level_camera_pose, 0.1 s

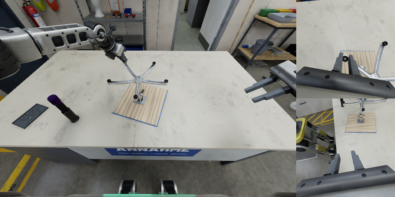R 368 278 252, -71 71 0, 0 0 100, 34. L -139 318 557, 29 82 49, 86 0 -51, 17. Base. Head 0 50. Camera 546, 0 77 64, 100 0 0
R592570313429571500500500600034 L465580389529582549586500449017 B500500500 E500500

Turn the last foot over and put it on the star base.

L466581390529582549586500449000
